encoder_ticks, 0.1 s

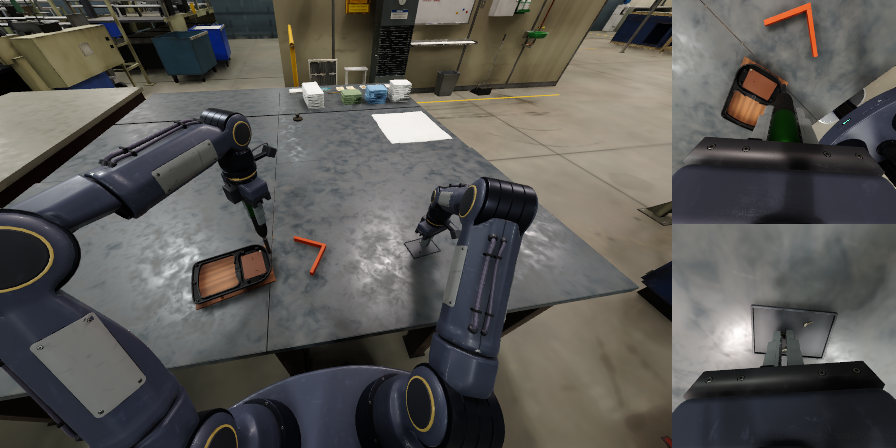R joints 13 46 -20 73 -5 54 -43, 531 -434 17, 1 0 -100, -34 94 0, 7. L joints -3 31 30 73 -32 92 -16, 495 124 282, -1 0 -100, -76 -66 0, 30. Torso joints 430. Base. Head -9 46. Camera 53 -13 685, 68 -11 -72, -16 -99 0
2193,2569,1822,2879,1995,2663,1557,7,2017,2395,2392,2874,1683,3091,1866,30,430,0,0,2048,1945,2571

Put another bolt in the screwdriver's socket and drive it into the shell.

2191,2564,1821,2889,1994,2658,1558,7,2017,2395,2392,2873,1683,3093,1866,0,430,0,0,2048,1945,2571
